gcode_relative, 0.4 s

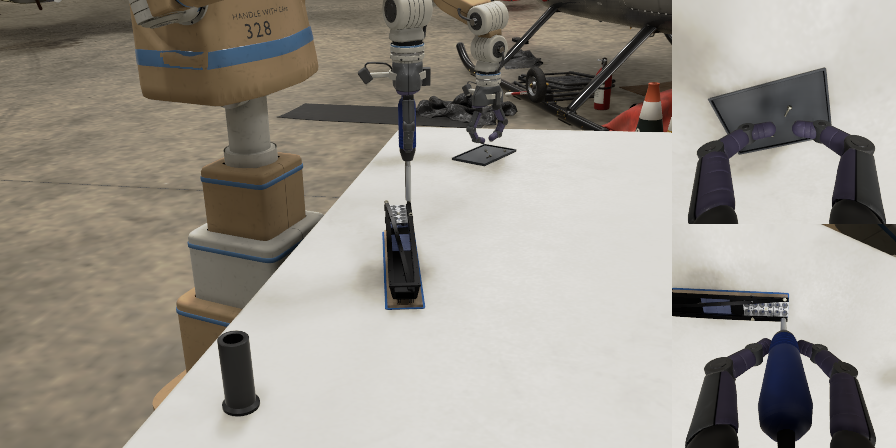R 486 -163 186, -3 2 -100, -45 89 3, 25, tips 0 -21 146, 0 21 146. L 453 388 31, 0 0 -100, 44 90 0, 17, tips 0 17 130, 0 -16 131. Base. Camera 1042 -1380 558, -47 80 -37, 87 49 -6

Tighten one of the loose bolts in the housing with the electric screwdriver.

T1 G91 G1 X0.1 Y-0.1 Z-4.3 A0.0 B0.0 C0.0 S10.3
T2 G91 G1 X0.0 Y0.0 Z0.0 A0.0 B0.0 C0.0 S16.5
